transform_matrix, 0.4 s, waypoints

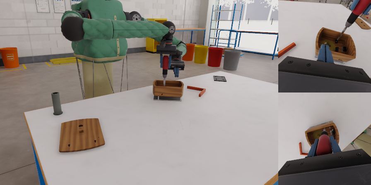R 687 89 216, 0 0 -100, -69 -72 0, 35. L 639 236 126, 68 -55 -48, -62 -78 1, 2. Camera 1578 -705 477, -78 53 -34, 56 83 1
right matrix: 0.725 -0.689 -0.003 0.687 -0.689 -0.725 -0.004 0.089 0.001 0.005 -1.000 0.216; gripper: 0.035
left matrix: 0.385 -0.624 0.680 0.639 -0.292 -0.782 -0.551 0.236 0.875 0.013 -0.483 0.126; gripper: 0.002

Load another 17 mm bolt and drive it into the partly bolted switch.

right matrix: 0.725 -0.689 0.001 0.687 -0.689 -0.725 0.000 0.089 0.001 0.000 -1.000 0.212; gripper: 0.001
left matrix: 0.356 -0.643 0.678 0.639 -0.296 -0.766 -0.570 0.224 0.886 0.002 -0.463 0.105; gripper: 0.000
